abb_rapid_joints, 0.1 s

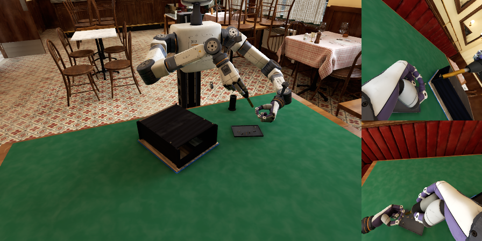R joints 80 27 -64 97 60 -78 97, 615 9 1033, 0 62 -78, 94 -26 -21, 25, tips 14 23 124, 23 61 126, 6 65 126, -10 43 56, -22 42 51. L joints 42 42 -51 79 131 -41 16, 604 106 868, -23 -96 -12, -95 20 24, 0, tips 18 -39 106, 19 -51 108, 6 -45 65, -10 -42 58, -22 -41 52. Torso joints 624. Base. Camera 1361 -492 1441, -80 22 -55, 29 96 -4
T_ROB_R: MoveAbsJ [80.2,26.9,-64.3,97.4,59.8,-77.8,97.1], vmax, fine, tool0;
T_ROB_R: g_MoveTo 24.8;
T_ROB_R: Set_thumb [13.9,23.4,123.9];
T_ROB_R: Set_index [23.4,61.2,125.5];
T_ROB_R: Set_middle [6.2,65.3,125.5];
T_ROB_R: Set_ring [-10.0,42.9,55.9];
T_ROB_R: Set_little [-21.9,41.5,50.9];
T_ROB_L: MoveAbsJ [41.7,42.4,-51.2,79.2,130.9,-40.9,16.2], vmax, fine, tool0;
T_ROB_L: g_MoveTo 0.0;
T_ROB_L: Set_thumb [18.0,-38.6,106.0];
T_ROB_L: Set_index [19.2,-51.0,107.8];
T_ROB_L: Set_middle [6.3,-44.9,64.6];
T_ROB_L: Set_ring [-10.4,-41.8,57.5];
T_ROB_L: Set_little [-21.5,-40.9,52.3];
Set_torso [624.5];
Set_base [0.0,0.0,0.0];

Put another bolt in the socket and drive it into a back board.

T_ROB_R: MoveAbsJ [80.3,26.9,-64.2,97.5,59.8,-77.9,97.1], vmax, fine, tool0;
T_ROB_R: g_MoveTo 9.6;
T_ROB_R: Set_thumb [16.6,48.2,116.0];
T_ROB_R: Set_index [22.5,53.3,123.6];
T_ROB_R: Set_middle [6.0,49.9,118.7];
T_ROB_R: Set_ring [-10.1,42.6,55.9];
T_ROB_R: Set_little [-21.5,41.5,51.0];
T_ROB_L: MoveAbsJ [40.8,40.2,-48.9,75.9,135.3,-45.3,13.0], vmax, fine, tool0;
T_ROB_L: Set_thumb [18.5,-41.8,104.6];
T_ROB_L: Set_index [19.4,-47.7,105.4];
T_ROB_L: Set_middle [6.2,-45.0,64.7];
T_ROB_L: Set_ring [-10.7,-42.0,57.2];
T_ROB_L: Set_little [-21.1,-40.8,52.3];
